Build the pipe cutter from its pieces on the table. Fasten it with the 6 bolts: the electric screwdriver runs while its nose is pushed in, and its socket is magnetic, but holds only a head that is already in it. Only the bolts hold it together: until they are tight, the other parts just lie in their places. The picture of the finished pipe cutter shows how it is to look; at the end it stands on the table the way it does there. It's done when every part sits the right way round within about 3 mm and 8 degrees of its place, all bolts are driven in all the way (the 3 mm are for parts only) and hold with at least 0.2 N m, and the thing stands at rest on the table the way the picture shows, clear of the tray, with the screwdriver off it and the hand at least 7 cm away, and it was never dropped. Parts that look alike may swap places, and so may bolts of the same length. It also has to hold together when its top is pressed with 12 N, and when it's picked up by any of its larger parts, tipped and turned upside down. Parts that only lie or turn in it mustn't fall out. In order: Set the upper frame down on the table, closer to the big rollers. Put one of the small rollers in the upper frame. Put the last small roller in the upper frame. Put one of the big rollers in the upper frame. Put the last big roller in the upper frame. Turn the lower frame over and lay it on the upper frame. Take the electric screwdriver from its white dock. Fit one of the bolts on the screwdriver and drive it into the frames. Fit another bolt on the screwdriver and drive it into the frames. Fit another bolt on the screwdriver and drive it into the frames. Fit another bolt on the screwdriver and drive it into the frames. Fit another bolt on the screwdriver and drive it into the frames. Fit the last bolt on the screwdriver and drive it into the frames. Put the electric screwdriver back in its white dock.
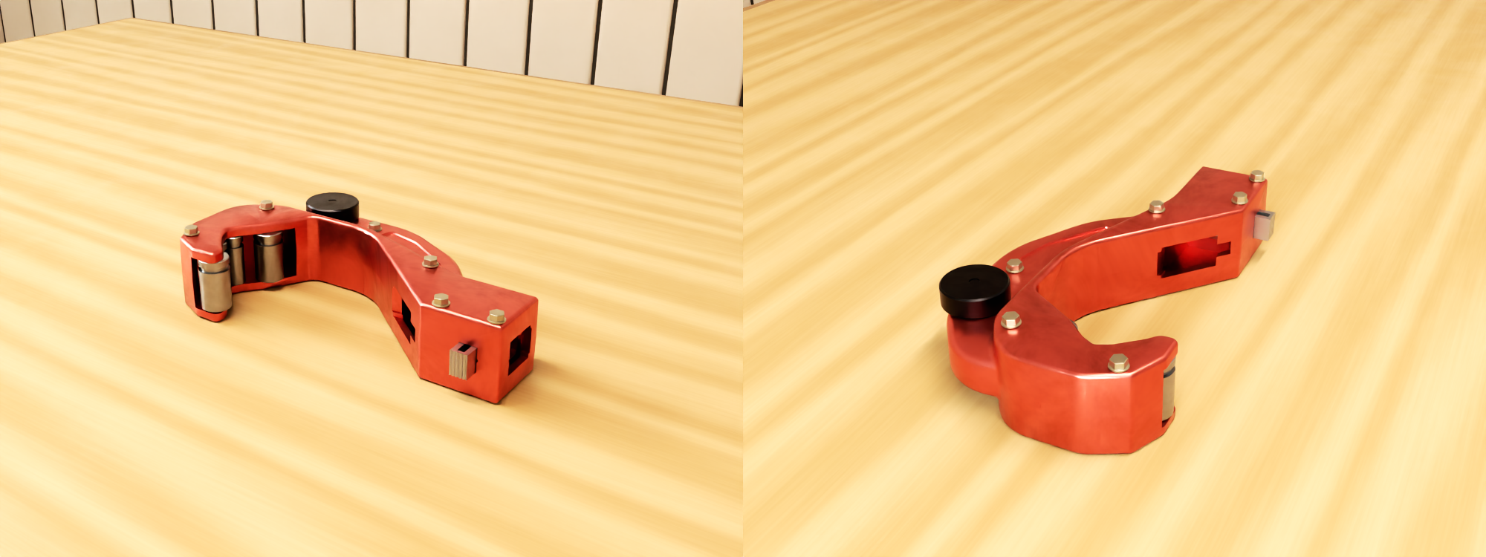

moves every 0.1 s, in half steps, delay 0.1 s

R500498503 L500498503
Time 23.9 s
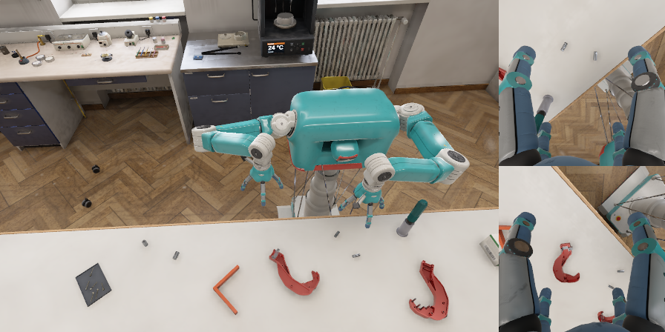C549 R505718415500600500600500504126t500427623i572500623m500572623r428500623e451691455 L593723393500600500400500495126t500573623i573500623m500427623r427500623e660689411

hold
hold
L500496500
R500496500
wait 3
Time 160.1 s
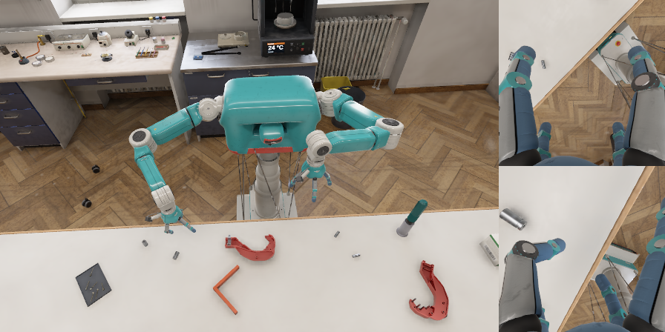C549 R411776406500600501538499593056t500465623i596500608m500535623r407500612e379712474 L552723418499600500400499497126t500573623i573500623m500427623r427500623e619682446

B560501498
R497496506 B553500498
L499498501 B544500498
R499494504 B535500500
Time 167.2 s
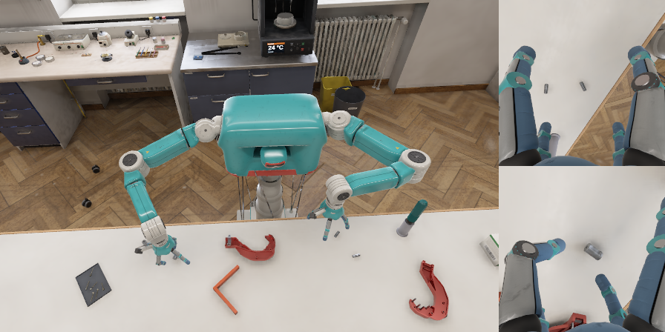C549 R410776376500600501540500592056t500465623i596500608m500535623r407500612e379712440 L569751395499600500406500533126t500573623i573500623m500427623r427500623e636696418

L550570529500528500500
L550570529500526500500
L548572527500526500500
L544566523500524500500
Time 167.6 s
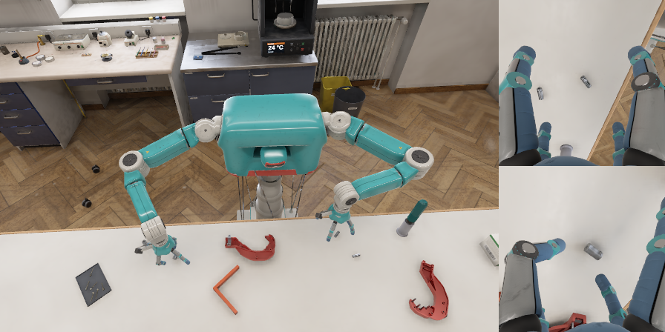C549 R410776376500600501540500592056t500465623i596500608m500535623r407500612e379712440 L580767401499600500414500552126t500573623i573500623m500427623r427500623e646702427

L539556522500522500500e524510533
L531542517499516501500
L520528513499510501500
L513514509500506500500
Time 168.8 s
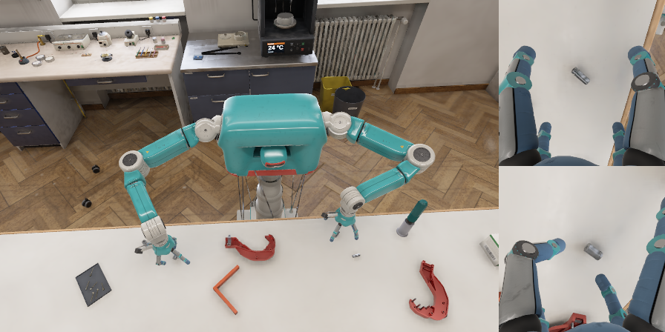C549 R410776376500600501540500592056t500465623i596500608m500535623r407500612e379712440 L589780406499600500424499565126t500573623i573500623m500427623r427500623e652706436

Li503500499r497500499
R500498500 Li510500495r490500495
Li515500492r485500492
R501496501 Li514500492r486500492
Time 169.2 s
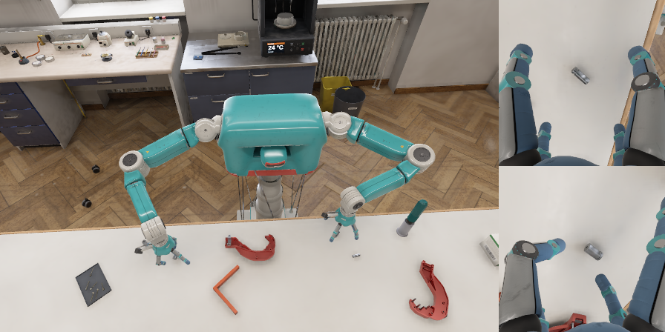C549 R410776375500600501540500592056t500465623i596500608m500535623r407500612e379712440 L589780406499600500424499565126t500573623i578500621m500427623r422500621e652706436

Li511500493r489500493
Li510500493r490500493
Li508500494r492500494
hold
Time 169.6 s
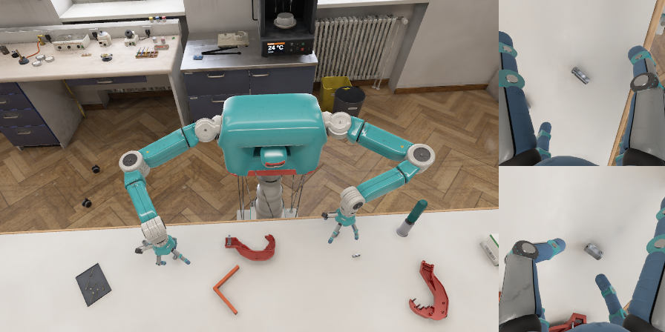C549 R410776376500600501540500592056t500465623i596500608m500535623r407500612e379712440 L589780406499600500424499565126t500573623i593500612m500427623r407500612e652706436

hold
hold
hold
hold
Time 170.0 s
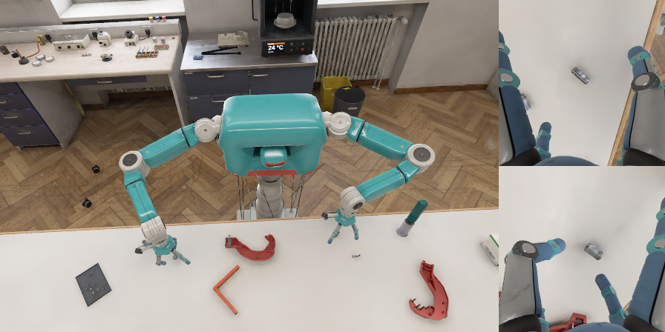C549 R410776375500600501540500592056t500465623i596500608m500535623r407500612e379712440 L589780406499600500424499565126t500573623i596500609m500427623r404500609e652706436

hold
hold
hold
hold
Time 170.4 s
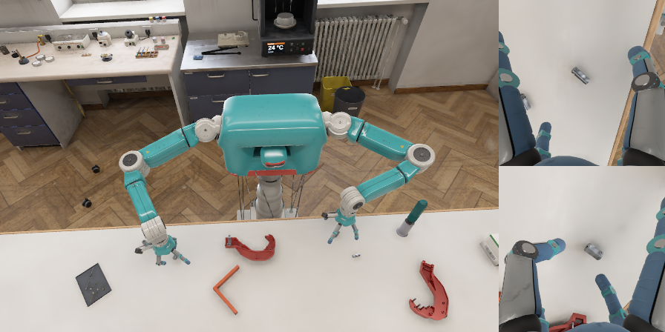C549 R410776376500600501540500592056t500465623i596500608m500535623r407500612e379712440 L589780406499600500424499565126t500573623i596500609m500427623r404500609e652706436

hold
hold
hold
hold
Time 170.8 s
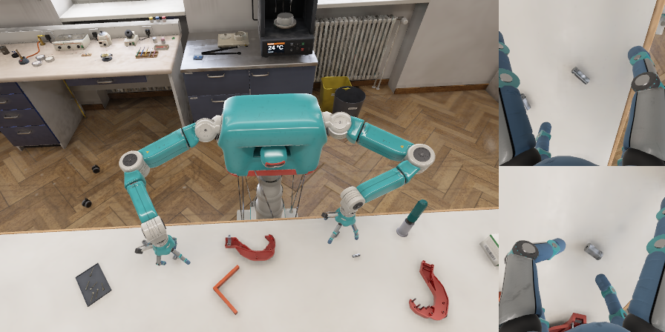C549 R410776376500600501540500592056t500465623i596500608m500535623r407500612e379712440 L589780406499600500424499565126t500573623i596500609m500427623r404500609e652706436

hold
hold
hold
hold
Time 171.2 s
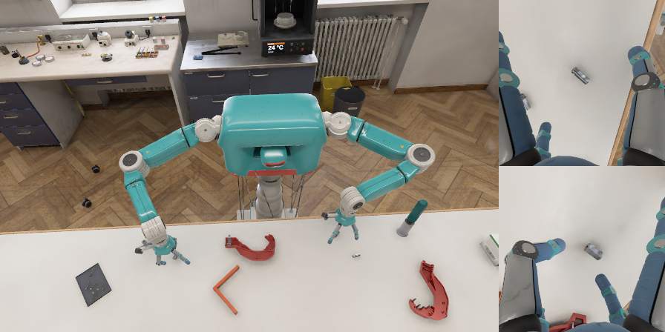C549 R410776376500600501540500592056t500465623i596500608m500535623r407500612e379712440 L589780406499600500424499565126t500573623i596500609m500427623r404500609e652706436

hold
Lt500498500m500502500
L499502501t500495500m500505500
L497508503t500493500m500506500
L499512504t500488500m500512500
L500512503t500489500m500511500
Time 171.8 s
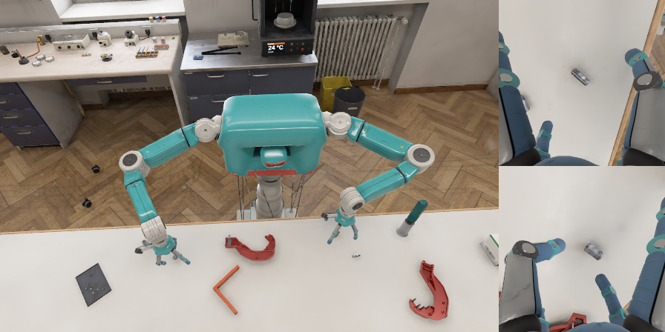C549 R410776376500600501540500592056t500465623i596500608m500535623r407500612e379712440 L589781406499600500424499565123t500568623i596500609m500432623r404500609e652707435

L501512501t500492500m500511500
L500512503499498499500t500495500m500511500
L500512503t500496500m500511500
L500512503t500495500m500511500
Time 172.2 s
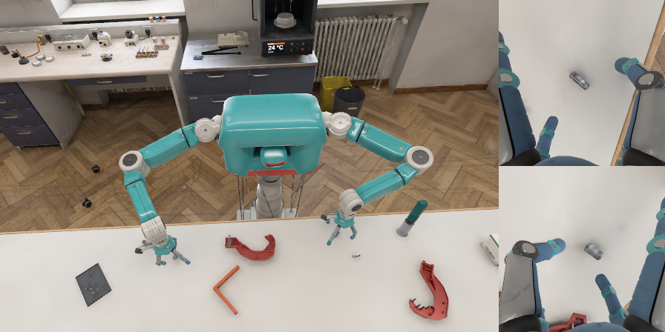C549 R410776376500600501540500592056t500465623i596500608m500535623r407500612e379712440 L589785406499600500424500565098t500556624i596500609m500445623r404500609e651709435

L500512503t500493499m500511497
L500512503t500492500m500511494
L499514501t500492500m500512491
L497516503t500492498m500513490
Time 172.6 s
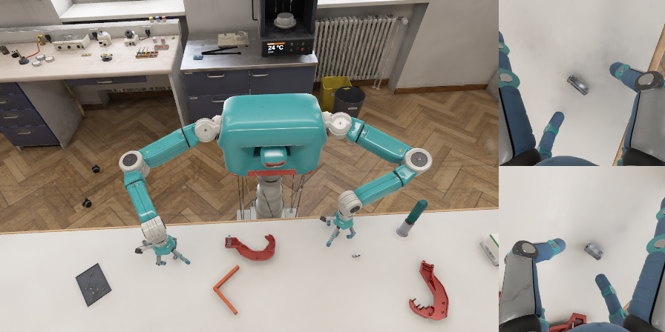C549 R410776376500600501540500592056t500465623i596500608m500535623r407500612e379712440 L589788407500600499424500565077t500549623i596500609m500459621r404500609e651711435

L500518503t500493497m500512493
L502520504t500491493m500511496
L500518503t500489491m500510499
L499512501t500488491m500506499
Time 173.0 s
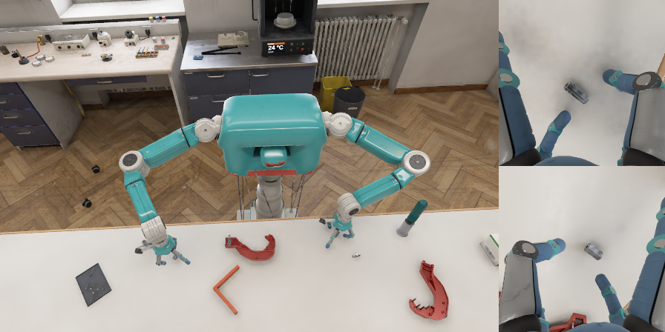C549 R410776376500600501540500592056t500465623i596500608m500535623r407500612e379712440 L589793407500600499424500565053t500539620i596500609m500473612r404500609e650714435

L501512499t500490495m500505500
L501510499t500493498
Lt500495500
L501504501t500495500
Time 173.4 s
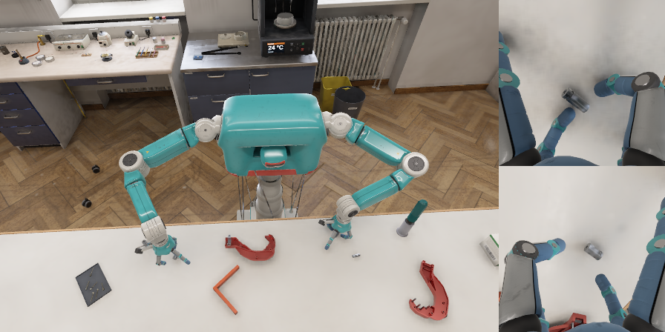C549 R410776376500600500540500592056t500465623i596500608m500535623r407500612e379712440 L588795407499600499424500565033t500526611i596500609m500480611r404500609e650716435

Lt500494500
Lt500494498i499500501m500508496r501500501
Lt500488494i496500503m500518489r504500503
Lt500485490i495500504m500524482r505500504
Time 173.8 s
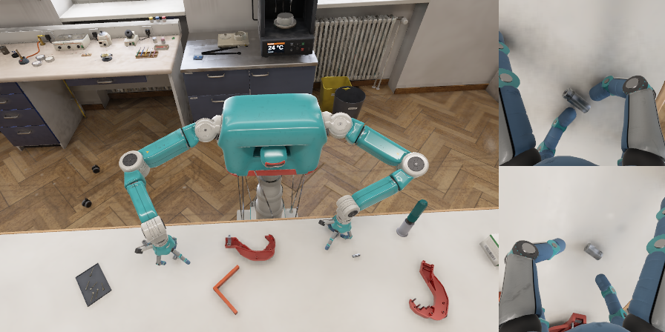C549 R410776376500600500540500592056t500465623i596500608m500535623r407500612e379712440 L589796407499600499424500565024t500520610i596500609m500482610r404500609e650716435

Lt500502503i498500502m500494504r502500502
Lt500506505i502500499m500487507r499500499
Lt500506505m500492507
L500500500t500498500i499500501m500507498r501500501
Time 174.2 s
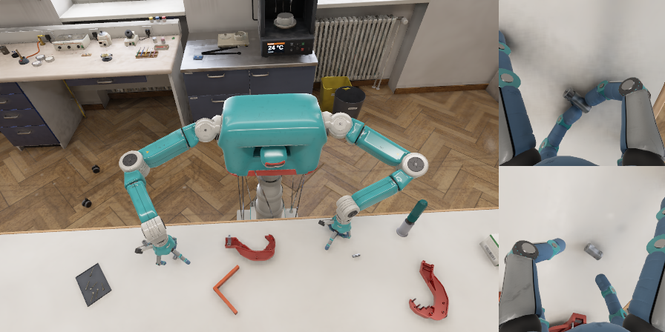C549 R410776376500600501540500592056t500465623i596500608m500535623r407500612e379712440 L589796407500600499424500565015t500515608i596500609m500487608r404500609e650716435

L500504500t500491495i497500503m500517490r503500503
Lt500488492i494500505m500521485r506500505
L500502500t500490494i493500506m500515489r507500506
Lt500490494m500514490
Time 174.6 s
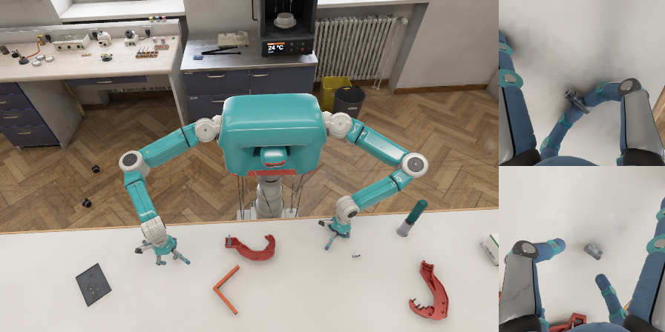C549 R410776376500600500540500592056t500465623i596500608m500535623r407500612e379712440 L588796407500600499424500565007t500513607i595500610m500493606r404500609e650716435

Lt500489494
Li493500506m500515489
Lt500489493m500516488
Li493500506m500517487r507500506
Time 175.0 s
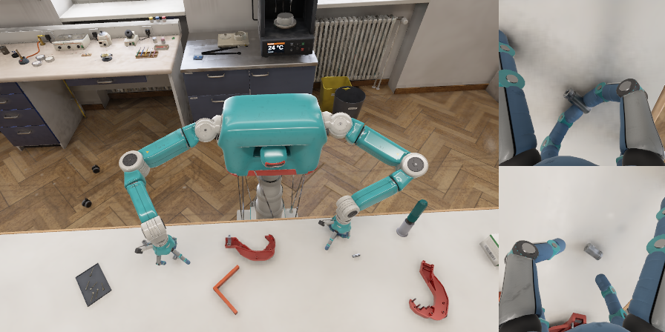C549 R410776376500600500540500592056t500465623i596500608m500535623r407500612e379712440 L588796407499600499424500565006t500512608i594500611m500492607r404500609e650716435

hold
Lt500489492
Li492500506
Li492500506r507500506
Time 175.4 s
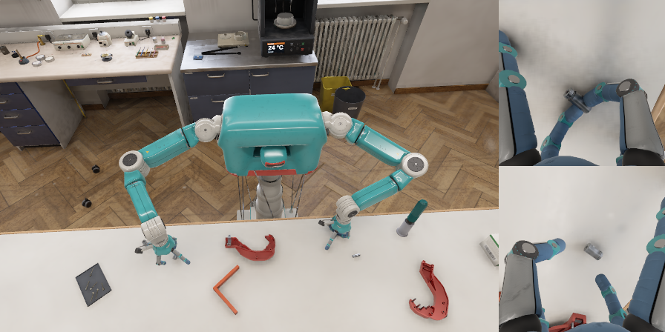C549 R410776376500600500540500592056t500465623i596500608m500535623r407500612e379712440 L588796407499600499424500565006t500512608i593500611m500493608r405500609e650716435

hold
Li492500506
Rt500497502i498500502m500503502r498500499 Lm500517486
Rt500486503i492500506m500514503r505500503
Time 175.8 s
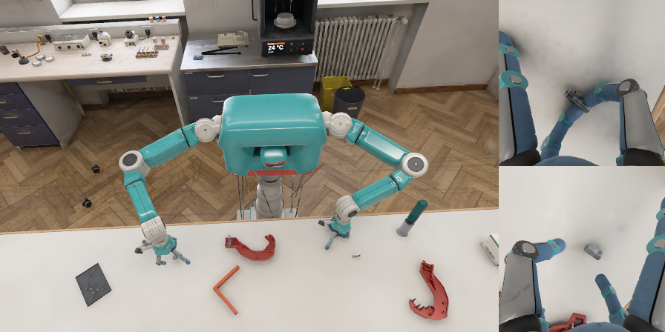C549 R410776376500600500540500592056t500465623i596500608m500535623r407500612e379712440 L588796407499600499424500565006t500512608i592500612m500493608r405500609e650716435

Rt500474503i484500512m500527503r513500509
Rt500469500i479500513m500533500r518500511
Rt500478498i483500510m500526497r516500509
Rt500486496i489500505
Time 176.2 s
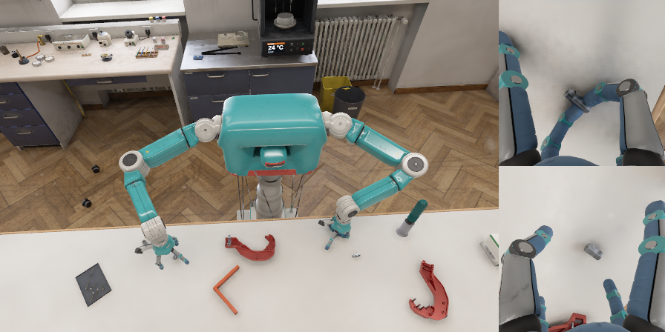C549 R410776376500600500540500592103t500442627i584500618m500558627r417500618e379712440 L588796407499600499424500565006t500512608i592500612m500493608r405500609e650716435

Rt500493498r505500502
hold
hold
hold
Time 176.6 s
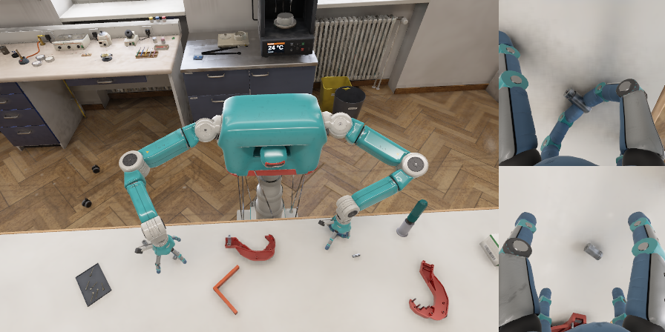C549 R410776376500600500540500592126t500427623i573500623m500572623r427500623e379712440 L588796407499600499424500565006t500512608i592500612m500493608r405500609e650716435

hold
hold
hold
hold
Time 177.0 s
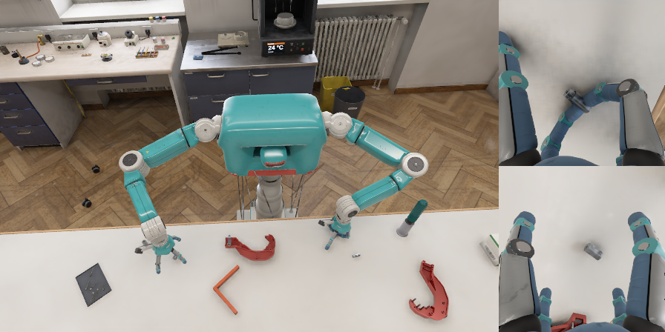C549 R410776376500600500540500592126t500427623i573500623m500573623r427500623e379712440 L588796407499600499424500565006t500512608i592500612m500493608r405500609e650716435

hold
hold
R507496501499498499500t500504500i497500500m500497500r503500500 L501502501
R520492502500494494500t500508503i488500504m500489504r511500504 L502496504
